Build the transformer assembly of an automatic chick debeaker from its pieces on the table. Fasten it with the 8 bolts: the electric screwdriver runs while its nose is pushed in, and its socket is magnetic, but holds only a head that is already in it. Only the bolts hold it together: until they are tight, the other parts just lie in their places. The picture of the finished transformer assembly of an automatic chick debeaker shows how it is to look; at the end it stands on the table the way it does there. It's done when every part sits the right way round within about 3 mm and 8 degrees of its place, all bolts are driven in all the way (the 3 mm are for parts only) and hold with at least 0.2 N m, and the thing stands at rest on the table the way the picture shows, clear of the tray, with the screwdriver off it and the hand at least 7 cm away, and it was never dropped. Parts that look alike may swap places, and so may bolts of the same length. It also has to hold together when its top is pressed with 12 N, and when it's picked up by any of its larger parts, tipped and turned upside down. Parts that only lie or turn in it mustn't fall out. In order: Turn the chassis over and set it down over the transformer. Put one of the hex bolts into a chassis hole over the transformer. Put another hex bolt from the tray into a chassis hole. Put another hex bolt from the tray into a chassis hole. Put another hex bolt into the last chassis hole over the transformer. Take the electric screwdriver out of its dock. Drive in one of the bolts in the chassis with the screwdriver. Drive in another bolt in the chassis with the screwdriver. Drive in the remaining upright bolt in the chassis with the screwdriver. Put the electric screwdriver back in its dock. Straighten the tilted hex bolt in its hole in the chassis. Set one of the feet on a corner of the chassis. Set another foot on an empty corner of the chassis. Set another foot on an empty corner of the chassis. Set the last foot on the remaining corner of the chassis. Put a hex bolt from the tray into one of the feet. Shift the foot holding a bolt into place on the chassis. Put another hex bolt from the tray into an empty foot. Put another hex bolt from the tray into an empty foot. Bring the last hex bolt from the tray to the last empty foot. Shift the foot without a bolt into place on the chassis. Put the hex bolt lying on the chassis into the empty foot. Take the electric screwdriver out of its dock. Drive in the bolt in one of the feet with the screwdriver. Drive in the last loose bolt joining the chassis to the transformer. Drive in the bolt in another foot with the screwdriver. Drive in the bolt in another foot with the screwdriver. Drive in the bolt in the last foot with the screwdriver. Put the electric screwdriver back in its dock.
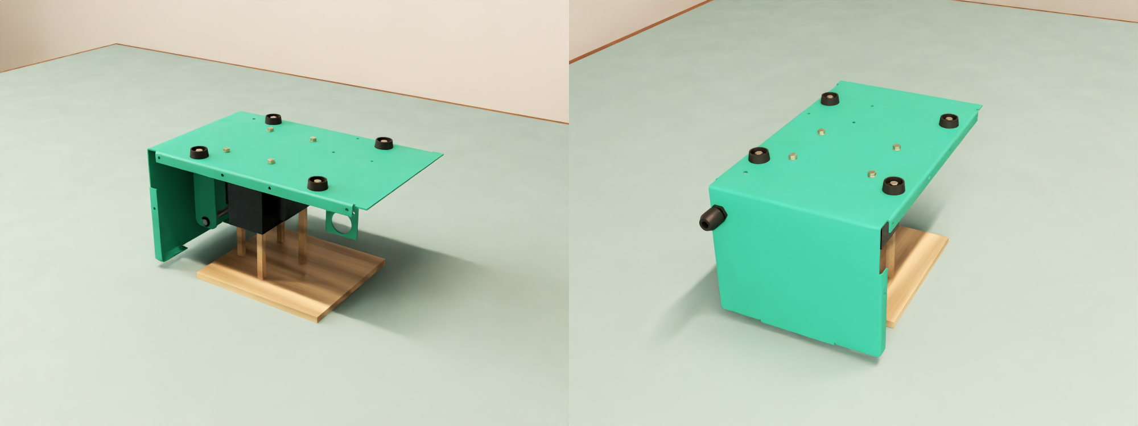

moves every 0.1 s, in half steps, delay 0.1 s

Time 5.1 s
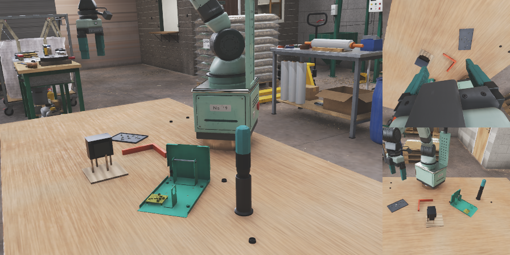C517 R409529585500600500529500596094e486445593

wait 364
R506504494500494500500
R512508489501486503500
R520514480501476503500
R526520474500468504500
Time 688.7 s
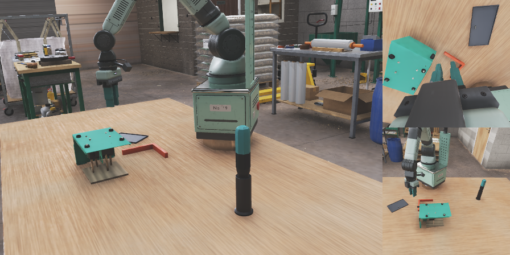C517 R424573575501600500528500596022e477453584

R498502529500462500500
R498502529500462500500
R499502532500464500500
R498504529500464500500
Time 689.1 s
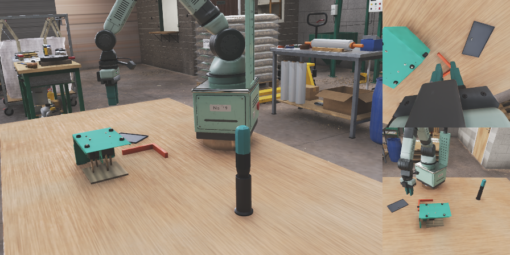C517 R424573582501600500496500600022e476452591

R498504529500464500500
R498506529500462500500
R498506529500462500500
R500510531500462500500
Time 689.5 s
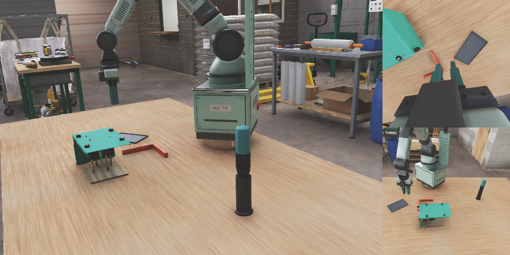C517 R423574588501600499472501596022e475453596

R499512532500462500500
R497516531500464500500
R495520530502462501500
R498524529502462501500
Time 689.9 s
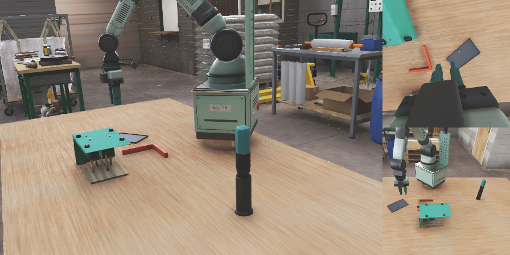C517 R423577595501600500443501582022e472455604

R500528531500462500500
R498532529500464500500
R498538529500464500500
R497542531500462500500
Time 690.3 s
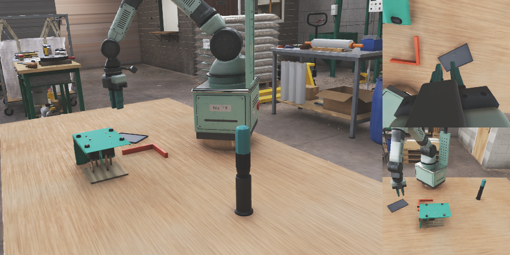C517 R422583601501600500424500565022e470458608

R497546531500462500500
R498552529500462500500
R498558529499464502500
R499572528500466500500
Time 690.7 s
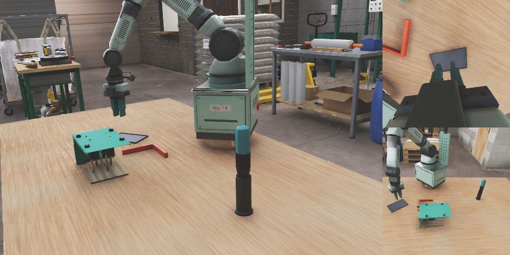C517 R422593607501600500409501541022e464465615

R498580522500470500500
R498574515502482501500
R499562509502492501500
R501542503
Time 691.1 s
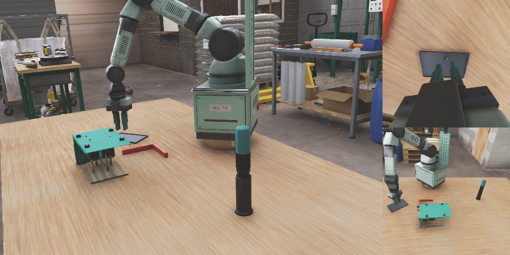C517 R421611613501600500402501520022e455480620

R502528501
R501514498
hold
R500500500
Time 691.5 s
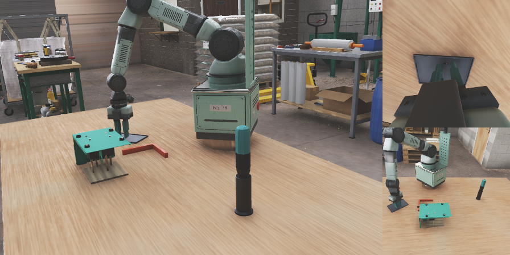C517 R421616613501600500402501519022e453483619

hold
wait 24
R500500500500500500496
R500502500
R500504500
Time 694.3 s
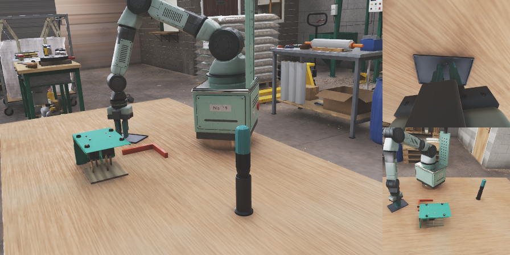C517 R421616613501600500402501519018e453483619

R500508500
R500510500
R500510500
R500508500500500500496
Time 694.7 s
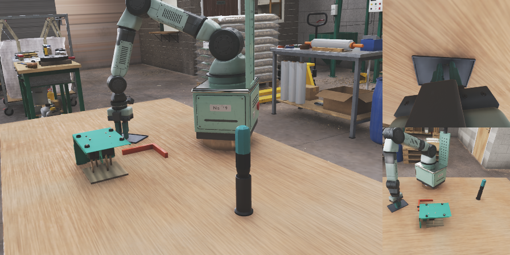C517 R422618613501600500402501519018e453484619

hold
hold
R500500500500500500496
hold
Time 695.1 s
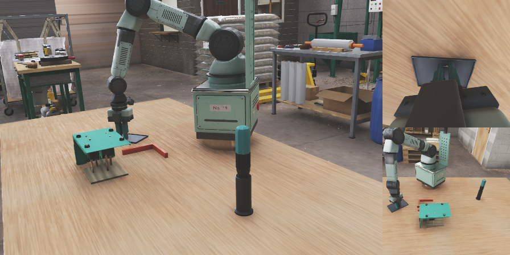C517 R421619613501600500402501519012e452485619

R500500500500500500497
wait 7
Re501502513
hold
hold
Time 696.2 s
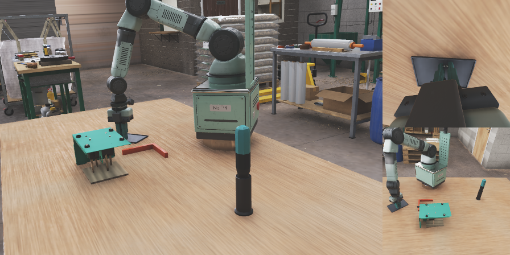C517 R421619613501600500402501519012e452485620

hold
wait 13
R500494500
R502486501
R509488508
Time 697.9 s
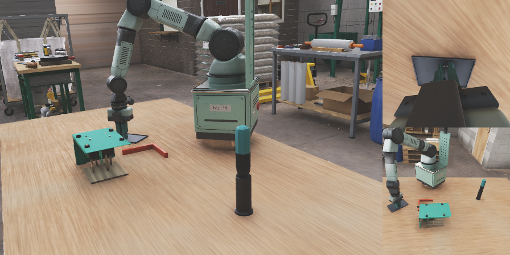C517 R422618613501600500402501519012e453485620

R517498518
R515506517
R507512507
R502510501
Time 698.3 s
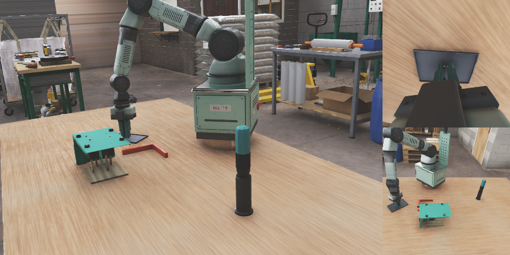C517 R424618616501600500402501519012e454483622

R500504500
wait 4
R500500500500500500510
hold
hold
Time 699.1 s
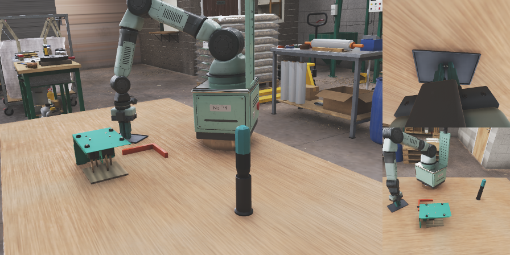C517 R424619616501600500402501519012e453484622

hold
hold
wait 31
R500498500
R500490500
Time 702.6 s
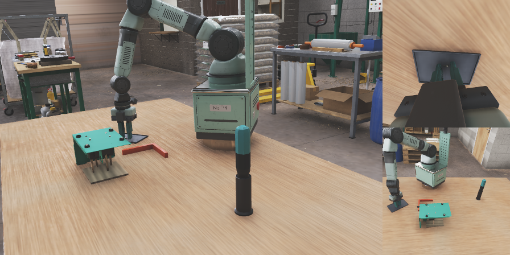C517 R424619616501600500402501519022e453484622

R500480500500498500500
R498476499500488500500
R498478499503476499500
R499488502506470499500
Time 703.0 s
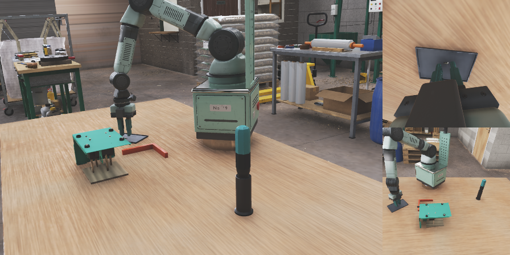C517 R424614616501600501401501510022e456480622

R497496501504466500500
R496500500504464500500
R497500501506464502500
R496500502506464502500
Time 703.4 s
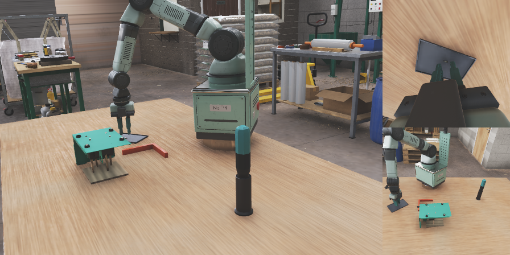C517 R424613616499600505401500484022e455480621

R496500502504464500500
R496500502504464500500
R496498500505464503500
R496496500505464503500
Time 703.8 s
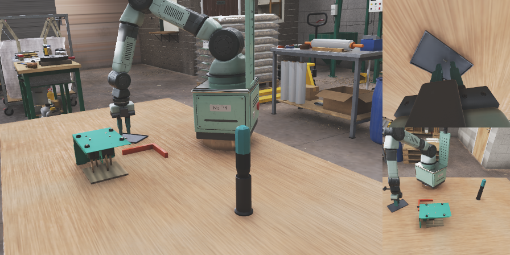C517 R423613616497600508408501461022e455480620

R497496501505464503500
R497496501505466503500
R496496500505464503500
R494494498503464502500
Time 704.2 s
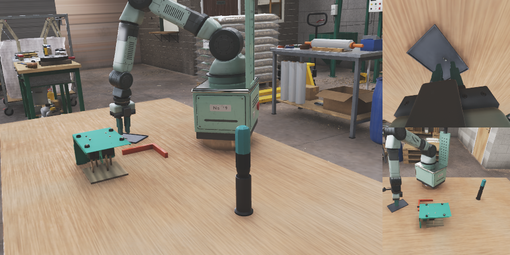C517 R422612616492599510422500437022e455478616

R496494500503464502500
R496494500504466505500
R496494500504466505500
R496494500502464504500
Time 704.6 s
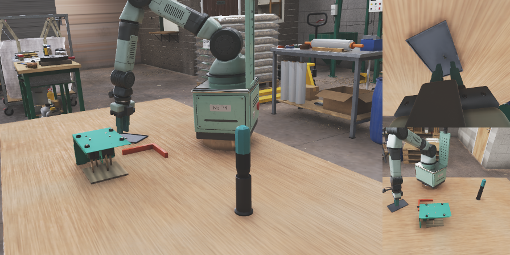C517 R421611616487599510442501419022e455477613

R496496500502464504500
R497506498502470504500
R497518498501478503500
R498522499501488503500
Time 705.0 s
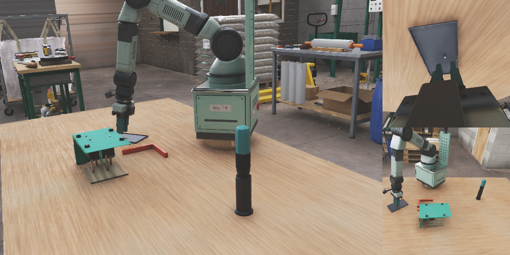C517 R420613616482598507465500406022e453478598

R499520502
R497512501
R499504502500500500500
hold
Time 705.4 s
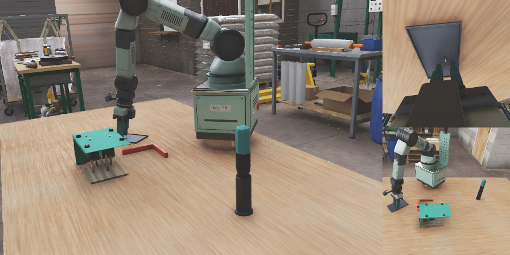C517 R420615616481598507467501406022e451481592

R500500500
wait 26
R500500500500500500496
R501502498
R499506497
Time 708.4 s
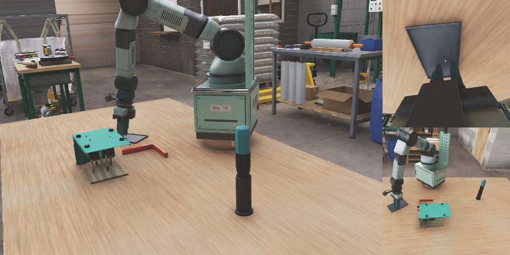C517 R420615616481598507467501406018e451481592

R499510497500500500496
R500510500
R500508500
R500506500500500500496
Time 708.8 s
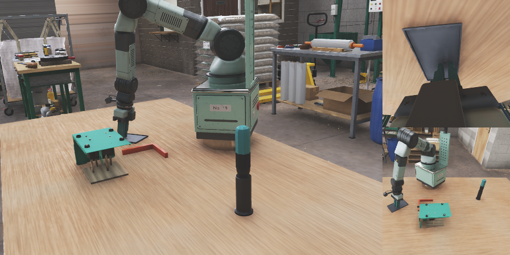C517 R420617615481598507467501406014e450483591

R500504500
R500502500500500500497
hold
hold
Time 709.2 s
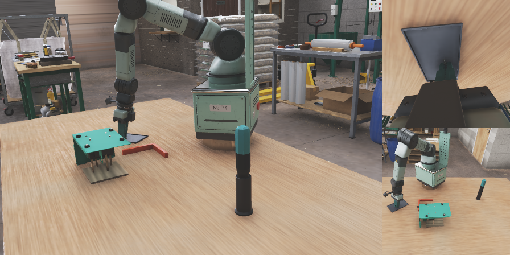C517 R420618615481598507467500406005e450484590

hold
R500502500500500500497
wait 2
R500502500500500500506
hold
